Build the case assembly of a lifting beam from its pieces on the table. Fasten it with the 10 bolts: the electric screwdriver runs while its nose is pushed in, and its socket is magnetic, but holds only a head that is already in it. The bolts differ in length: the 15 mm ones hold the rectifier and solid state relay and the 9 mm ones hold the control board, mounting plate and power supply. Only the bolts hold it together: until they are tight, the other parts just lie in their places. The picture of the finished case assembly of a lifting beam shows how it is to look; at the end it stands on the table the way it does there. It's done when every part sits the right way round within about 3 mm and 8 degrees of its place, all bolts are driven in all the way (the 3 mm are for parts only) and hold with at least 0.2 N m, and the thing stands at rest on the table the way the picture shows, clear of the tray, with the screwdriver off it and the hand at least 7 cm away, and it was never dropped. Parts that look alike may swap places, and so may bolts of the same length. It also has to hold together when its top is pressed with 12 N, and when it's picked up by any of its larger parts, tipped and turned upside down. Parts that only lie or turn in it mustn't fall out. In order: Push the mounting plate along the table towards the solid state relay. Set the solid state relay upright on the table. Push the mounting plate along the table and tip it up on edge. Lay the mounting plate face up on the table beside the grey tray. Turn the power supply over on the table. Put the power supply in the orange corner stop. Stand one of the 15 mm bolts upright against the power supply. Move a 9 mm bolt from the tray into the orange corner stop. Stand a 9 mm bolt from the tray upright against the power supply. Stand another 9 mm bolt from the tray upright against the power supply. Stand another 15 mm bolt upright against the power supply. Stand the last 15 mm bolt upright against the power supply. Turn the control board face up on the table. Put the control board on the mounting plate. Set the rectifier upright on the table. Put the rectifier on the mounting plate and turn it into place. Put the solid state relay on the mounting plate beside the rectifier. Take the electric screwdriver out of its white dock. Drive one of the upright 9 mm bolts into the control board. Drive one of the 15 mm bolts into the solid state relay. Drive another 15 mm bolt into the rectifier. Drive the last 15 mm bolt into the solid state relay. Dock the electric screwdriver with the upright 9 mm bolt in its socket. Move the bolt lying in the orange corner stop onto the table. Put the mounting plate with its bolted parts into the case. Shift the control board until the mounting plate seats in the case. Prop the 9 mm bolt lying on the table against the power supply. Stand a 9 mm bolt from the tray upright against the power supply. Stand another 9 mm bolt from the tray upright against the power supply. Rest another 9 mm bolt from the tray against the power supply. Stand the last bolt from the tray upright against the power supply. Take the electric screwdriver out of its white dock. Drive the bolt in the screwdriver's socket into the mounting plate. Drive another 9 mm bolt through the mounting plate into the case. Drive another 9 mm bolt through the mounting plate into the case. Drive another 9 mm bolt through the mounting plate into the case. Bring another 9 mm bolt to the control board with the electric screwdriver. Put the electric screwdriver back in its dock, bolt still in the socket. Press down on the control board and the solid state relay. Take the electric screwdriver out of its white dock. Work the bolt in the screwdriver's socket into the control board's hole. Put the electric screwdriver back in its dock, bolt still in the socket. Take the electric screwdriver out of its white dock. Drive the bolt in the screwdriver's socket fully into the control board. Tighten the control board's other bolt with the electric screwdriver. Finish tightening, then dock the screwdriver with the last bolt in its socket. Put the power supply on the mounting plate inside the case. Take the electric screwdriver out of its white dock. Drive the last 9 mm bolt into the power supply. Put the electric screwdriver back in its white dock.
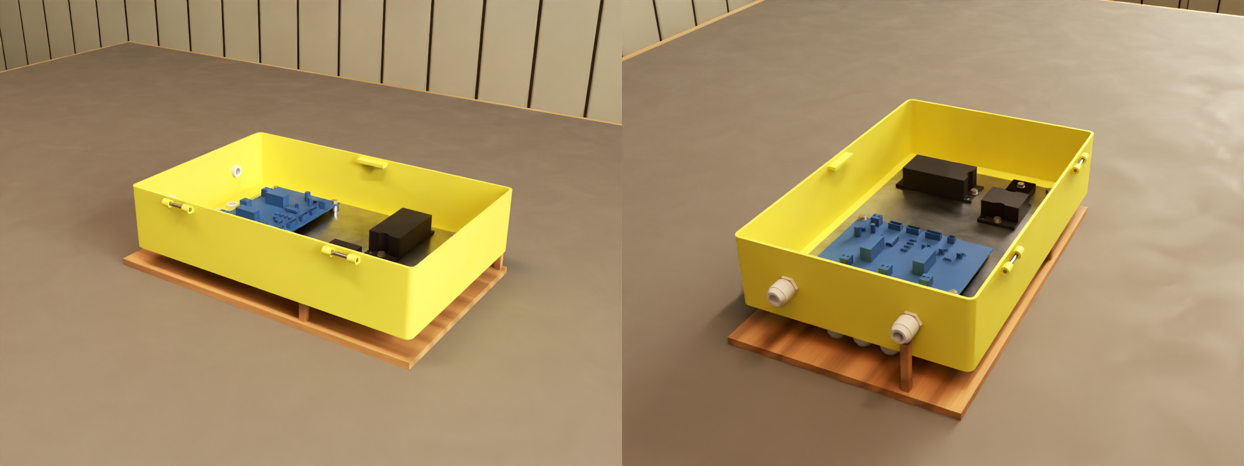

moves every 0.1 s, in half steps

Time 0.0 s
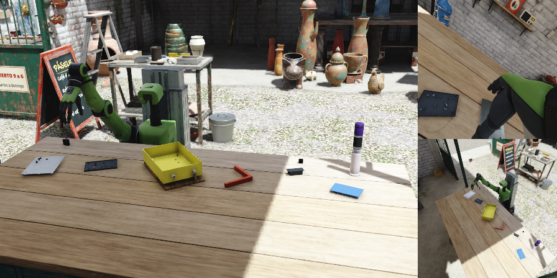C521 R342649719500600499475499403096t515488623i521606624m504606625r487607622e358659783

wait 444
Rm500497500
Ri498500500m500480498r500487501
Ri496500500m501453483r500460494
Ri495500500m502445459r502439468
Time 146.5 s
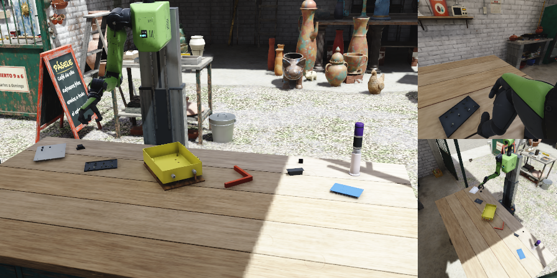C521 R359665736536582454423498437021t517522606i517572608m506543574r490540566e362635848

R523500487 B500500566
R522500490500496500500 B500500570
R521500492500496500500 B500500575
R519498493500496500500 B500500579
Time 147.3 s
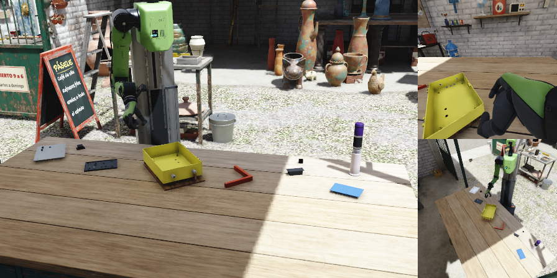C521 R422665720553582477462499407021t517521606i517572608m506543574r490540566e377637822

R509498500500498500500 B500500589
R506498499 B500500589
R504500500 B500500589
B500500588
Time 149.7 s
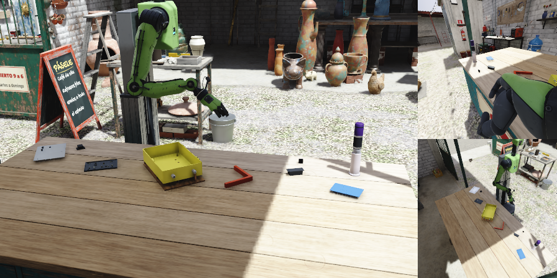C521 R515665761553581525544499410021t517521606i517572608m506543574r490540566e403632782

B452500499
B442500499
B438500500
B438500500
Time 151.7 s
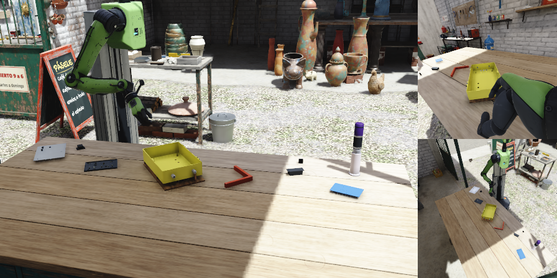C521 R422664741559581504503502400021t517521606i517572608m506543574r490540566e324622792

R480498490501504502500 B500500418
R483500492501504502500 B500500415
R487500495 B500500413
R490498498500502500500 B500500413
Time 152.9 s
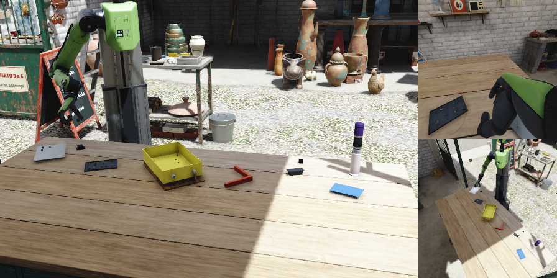C521 R332664739546582465437503422021t517521606i517572608m506543574r490540566e289621841

R525500493498494501500 B500500449
R529500491498494501500 B500500458
R532500487498494501500 B500500466
R533502486498494501500 B500500475
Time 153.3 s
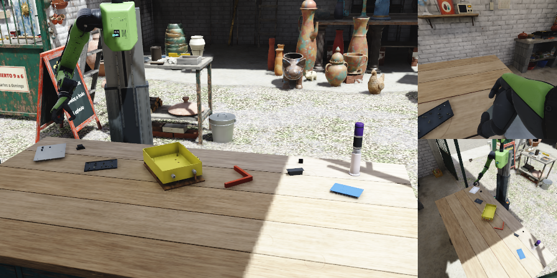C521 R322664744543581460431501428021t517521606i517572608m506543574r490540566e293625851

R535502486498494501500 B500500484
R535502486498492501500 B500500493
R535500486498492501500
R530500488
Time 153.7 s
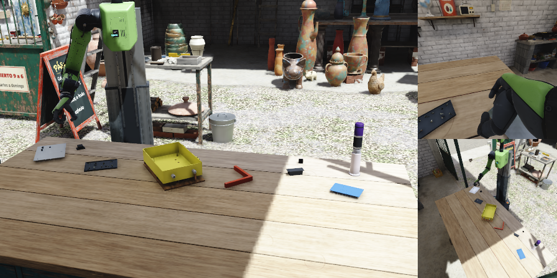C521 R326665742543581460432500426021t517521606i517572608m506543574r490540566e301630852

R521500492500496500500
R512500497
hold
hold
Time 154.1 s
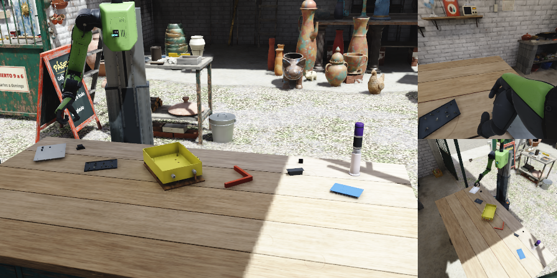C521 R329665741543581461434499425021t517521606i517572608m506543574r490540566e305631851

hold
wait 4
R500502500
R500504500
R500506500
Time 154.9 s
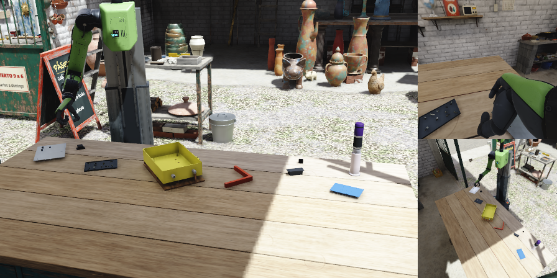C521 R329665741544581461434499425021t517521606i517572608m506543574r490540566e305631851

hold
hold
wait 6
R499500498502498504500
R494500492504496509500
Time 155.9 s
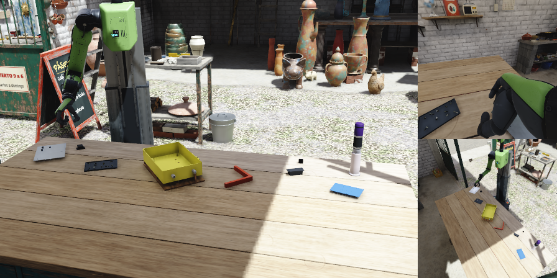C521 R329666741543582461434499425021t517521606i517572608m506543574r490540566e305631851

R487502486506492517500
R481504483509490524500
R479504479513486527500
R476504478515486531500
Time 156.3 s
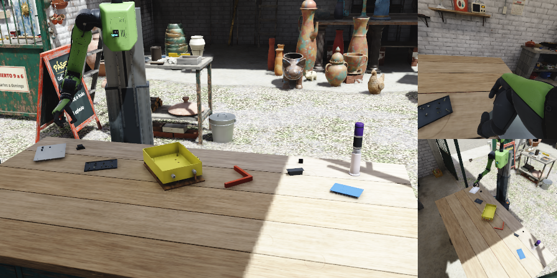C521 R325667738532589469440494420021t517521606i517572608m506543574r490540566e305632845

R476504478516484530500
R475506479516482530500
R475506481518482529500
R475504481518482529500
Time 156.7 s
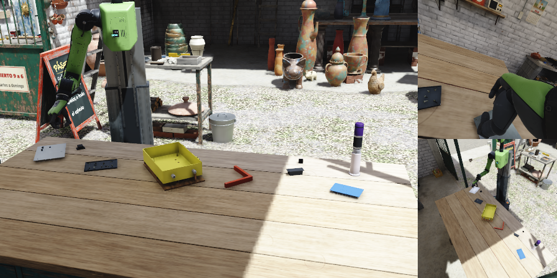C521 R319668735515597483452493413021t517521606i517572608m506543574r490540566e306632836

R476504482519480526500
R477506484519480526500
R477506484521480526500
R477506484520478524500
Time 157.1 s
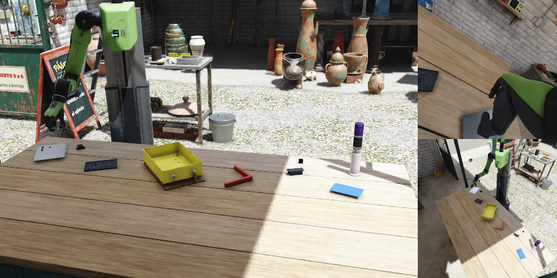C521 R314670732498600498466498406021t517521606i517572608m506543574r490540566e307632827

R478508486522478523500
R479508488523478520500
R479508488523476520500
R480510490522476518500
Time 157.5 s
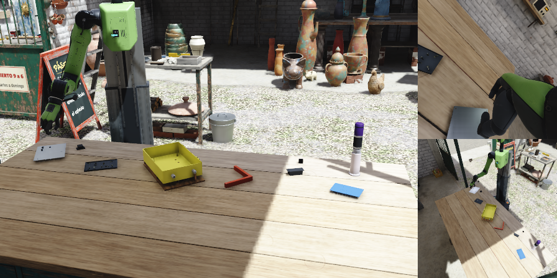C521 R309672729482598512482509402021t517521606i517572608m506543574r490540566e309631819

R482512491524476518500
R484514490523474516500
R484516490523474516500
R484518490524474513500
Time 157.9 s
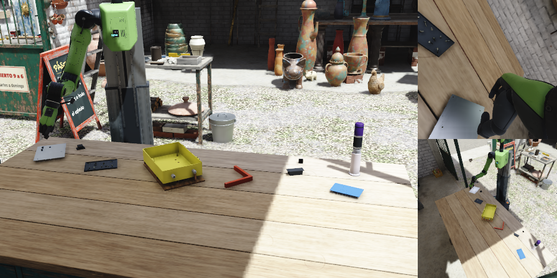C521 R304674728467592523498524403021t517521606i517572608m506543574r490540566e311629812

R485520492523472511500
R488524493523472511500
R488528493522472509500
R489534492520474506500
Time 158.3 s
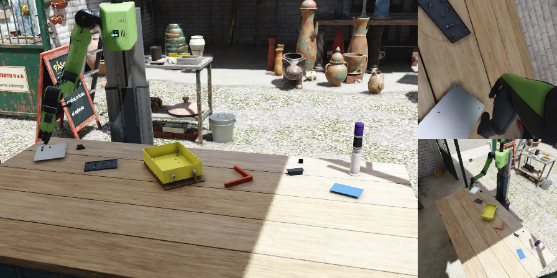C521 R301679726455584530515540410021t517521606i517572608m506543574r490540566e313627805

R492540493518478505500
R496546495514482502500
R496546497509488500500
R497540499504494500500
